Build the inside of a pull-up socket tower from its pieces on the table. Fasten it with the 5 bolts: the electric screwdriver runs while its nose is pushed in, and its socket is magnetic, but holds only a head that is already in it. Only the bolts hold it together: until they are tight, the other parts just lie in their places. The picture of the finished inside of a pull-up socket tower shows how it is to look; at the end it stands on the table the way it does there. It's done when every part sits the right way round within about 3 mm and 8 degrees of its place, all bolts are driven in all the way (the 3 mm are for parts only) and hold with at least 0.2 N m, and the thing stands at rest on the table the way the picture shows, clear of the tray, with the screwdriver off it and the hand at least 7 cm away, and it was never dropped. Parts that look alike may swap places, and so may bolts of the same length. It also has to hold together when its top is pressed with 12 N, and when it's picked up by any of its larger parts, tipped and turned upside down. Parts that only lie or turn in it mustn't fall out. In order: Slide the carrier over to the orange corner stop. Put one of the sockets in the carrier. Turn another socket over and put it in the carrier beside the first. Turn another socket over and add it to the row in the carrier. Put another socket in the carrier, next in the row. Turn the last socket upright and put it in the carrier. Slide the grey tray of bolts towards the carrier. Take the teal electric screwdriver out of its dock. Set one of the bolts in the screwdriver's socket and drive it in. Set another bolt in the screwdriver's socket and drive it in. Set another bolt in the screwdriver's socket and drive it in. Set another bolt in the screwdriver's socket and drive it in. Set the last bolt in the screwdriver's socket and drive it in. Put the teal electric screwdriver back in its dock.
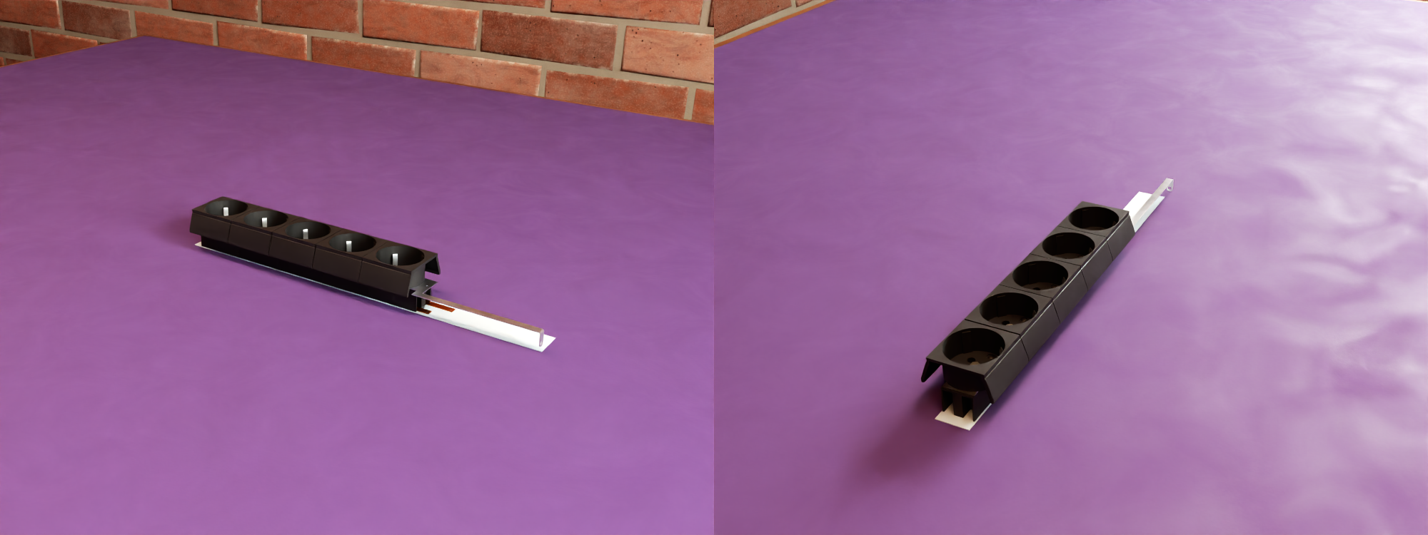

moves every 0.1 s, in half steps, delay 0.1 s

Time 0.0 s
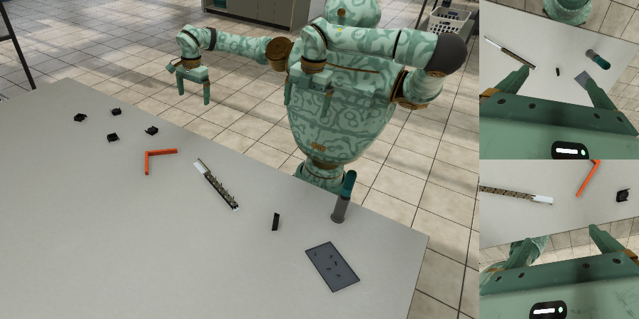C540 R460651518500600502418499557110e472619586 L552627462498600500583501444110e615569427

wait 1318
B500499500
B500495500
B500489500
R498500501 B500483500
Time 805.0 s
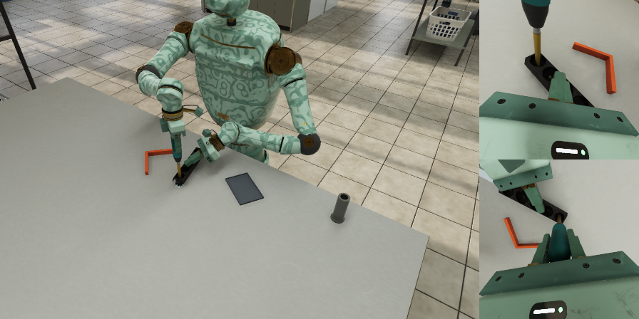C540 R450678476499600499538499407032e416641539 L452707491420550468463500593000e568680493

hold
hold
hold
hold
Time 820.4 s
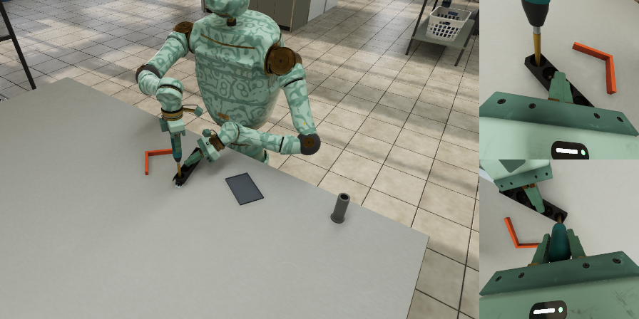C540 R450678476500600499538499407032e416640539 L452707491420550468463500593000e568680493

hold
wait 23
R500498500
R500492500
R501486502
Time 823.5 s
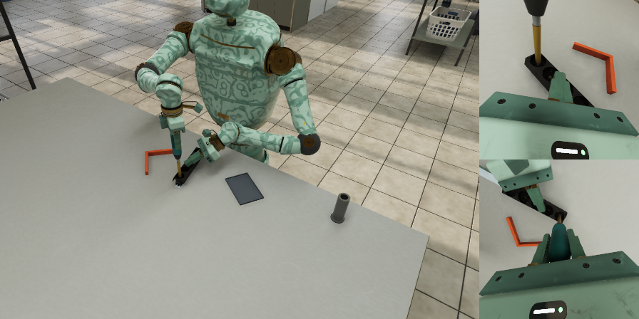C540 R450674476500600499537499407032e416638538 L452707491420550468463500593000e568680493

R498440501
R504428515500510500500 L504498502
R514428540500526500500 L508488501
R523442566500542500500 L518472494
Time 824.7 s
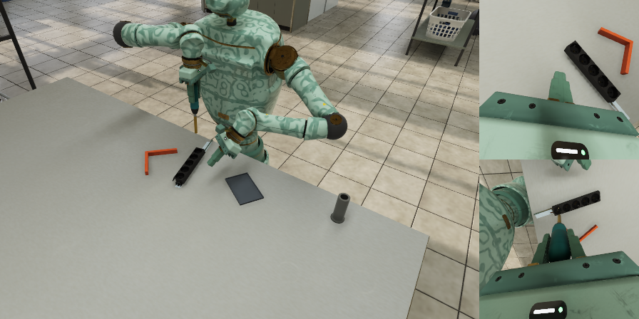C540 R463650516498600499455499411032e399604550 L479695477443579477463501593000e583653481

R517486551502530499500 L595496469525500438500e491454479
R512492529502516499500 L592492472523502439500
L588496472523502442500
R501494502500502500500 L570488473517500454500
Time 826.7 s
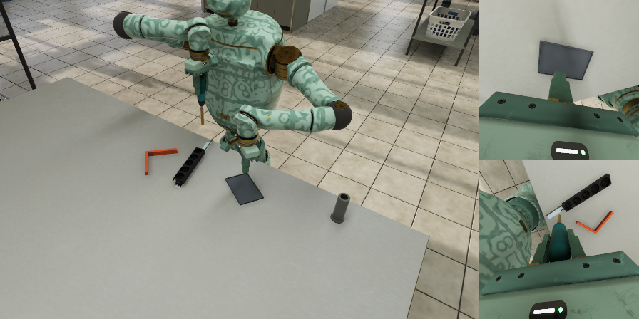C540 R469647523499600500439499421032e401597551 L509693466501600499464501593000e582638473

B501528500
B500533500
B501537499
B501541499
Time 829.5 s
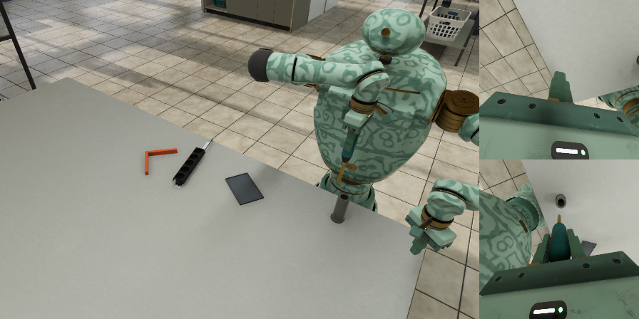C540 R587647441499600500438499421032e520597470 L627693384501600499464501593000e700638390

B500519500
B500514500
B500509500
hold
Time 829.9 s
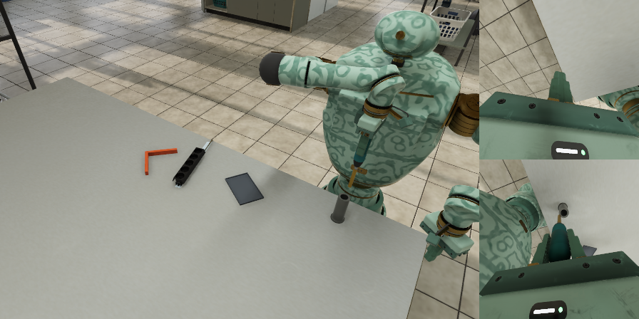C540 R594647437499600500438499421032e527597465 L634693379501600499464501593000e707638385

hold
hold
hold
hold
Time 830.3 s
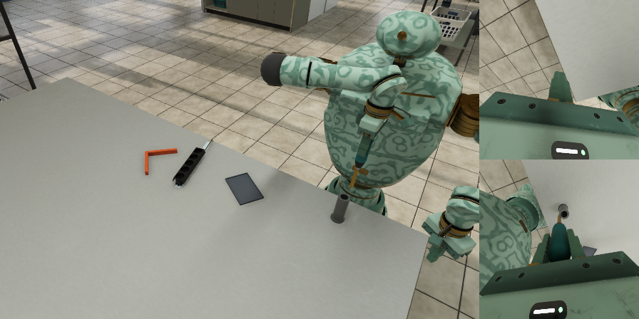C540 R595647436499600500438499421032e528597465 L635693378501600499464501593000e708638385

hold
hold
hold
hold
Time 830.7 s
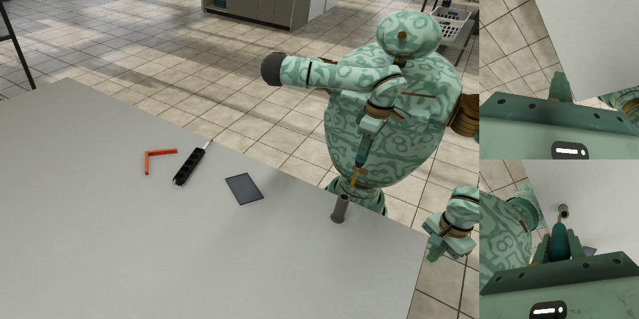C540 R595647436499600500438499421032e528597465 L635693378501600499464501593000e708638385

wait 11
L501498502500500500540
R496498498 L505498504500500500540
R488500494 L509498505500500500540
R480510490 L508498504500500500527
R474522490
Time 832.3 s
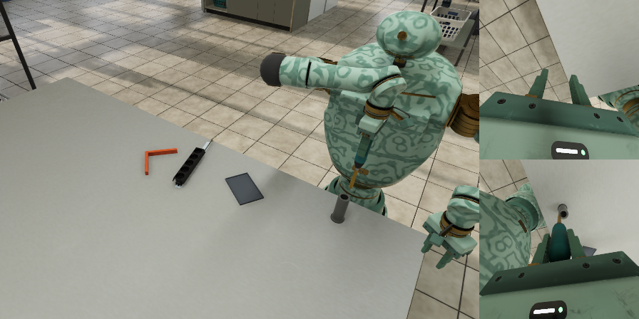C540 R594648436499600500438499421032e527597465 L636693379501600499464501593042e709638385

R481524492
R492520496
R500510500
hold
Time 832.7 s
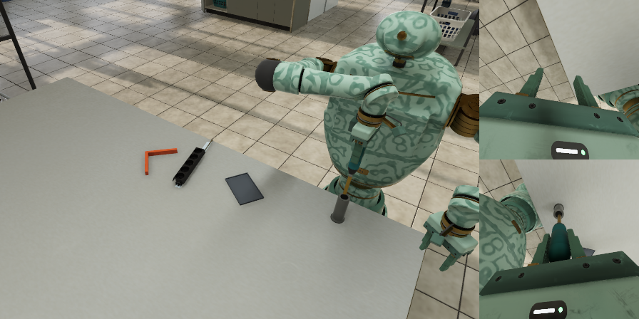C540 R590653434499600500438499421032e524602466 L636693379501600499464501593060e709638386

hold
hold
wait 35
R501502502
R501512502
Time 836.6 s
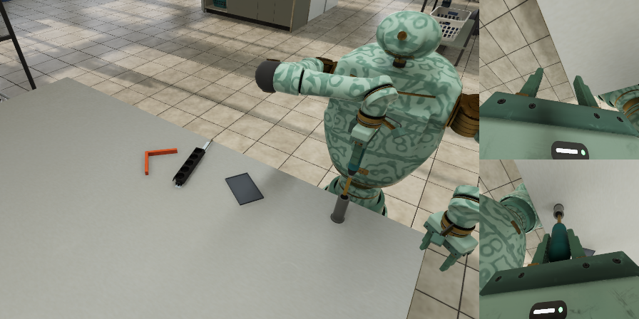C540 R590653434499600500438499421032e524602465 L636693379501600499464501593060e709638386

R501528502
R501550504
R501566504e493556491
R500572503
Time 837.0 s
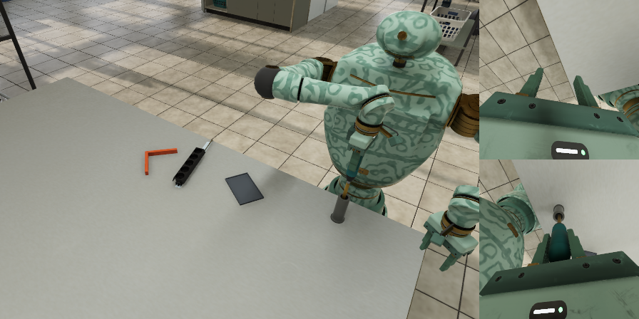C540 R590661434499600500438499421032e524606464 L636693379501600499464501593060e709638386

R498568501
R500562500
R500548500
R501532502
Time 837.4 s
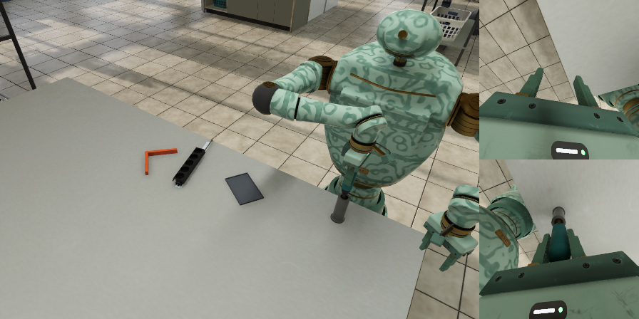C540 R590676434499600500438499421032e523618463 L636693379502600500464501593060e709638386

R501520502
R501514502
R500510500
R500504500500500500500
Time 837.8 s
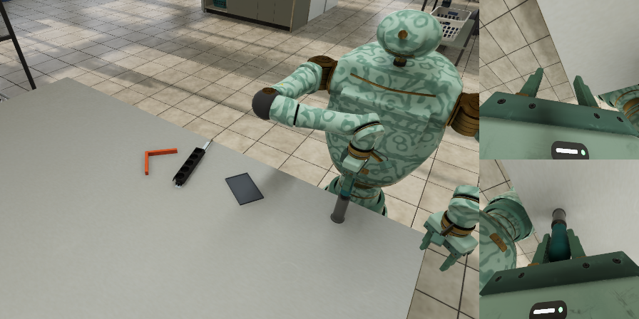C540 R590680434499600500438500421032e523623463 L636693379501600499464501593060e709638386

hold
hold
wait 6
R497500500498500501524
hold
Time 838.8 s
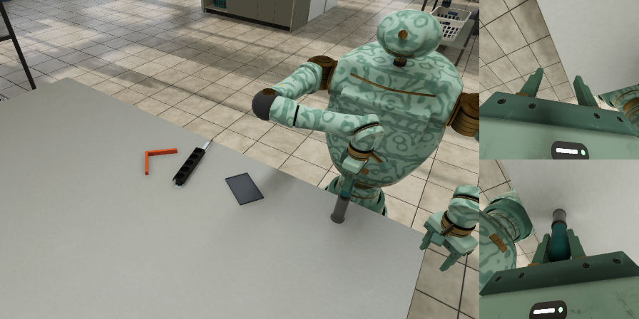C540 R590681434500600500438500421032e523624463 L636693379501600499464501593060e709638386

hold
hold
R501494502
R501484502
R501466502
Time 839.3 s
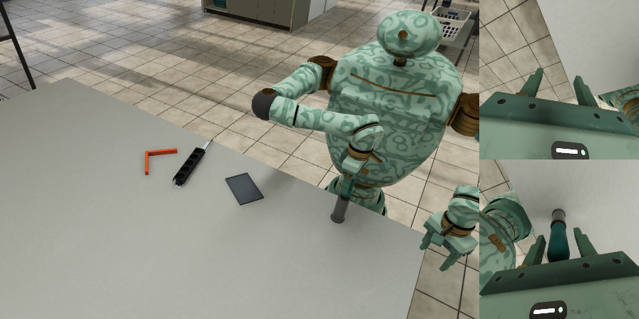C540 R590681434499600500438499421056e523623463 L636693379501600499464501593060e709638386

R502444503e500462500
R501426504
R498418504
R486430511
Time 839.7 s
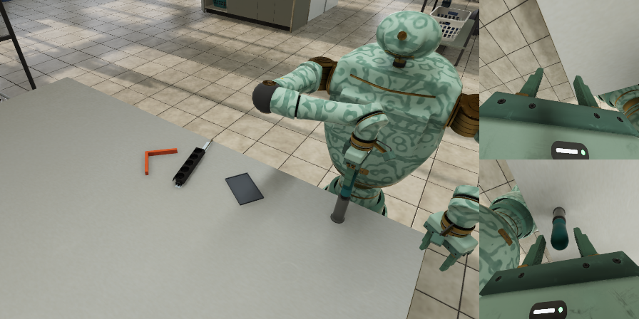C540 R590670434499600499438499421056e523616463 L636693379501600500464501593060e709638386

R466454524
R458478530 L500500503
R466490524
R481496515
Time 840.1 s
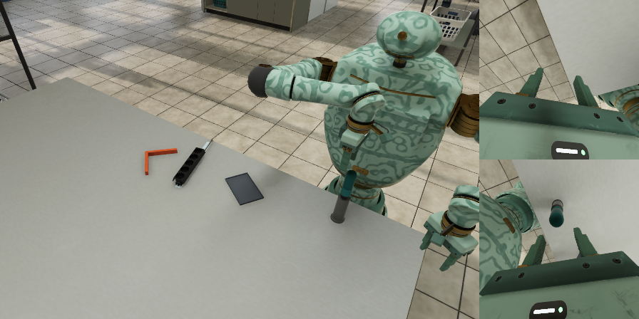C540 R585660438499600499438499421056e518607469 L636693379501600499464501593060e709638386

R493498508
hold
hold
hold
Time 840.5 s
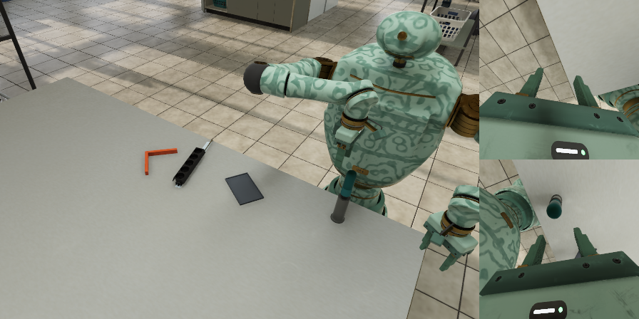C540 R582659440499600500438499421056e516607472 L636693379501600499464501593060e709638386

hold
hold
hold
hold
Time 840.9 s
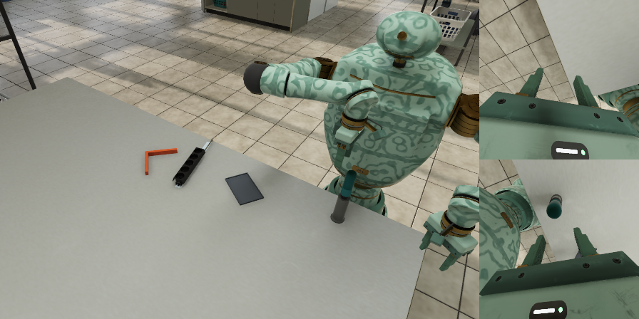C540 R582659440499600500438499421056e516607472 L636693379501600499464501593060e709638386

hold
hold
hold
hold
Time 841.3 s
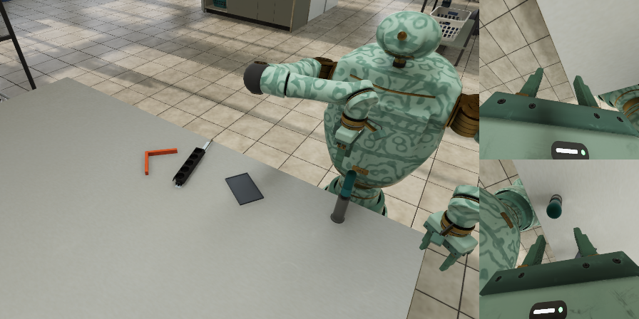C540 R582659440499600500438499421056e516607472 L636693379501600499464501593060e709638386

done
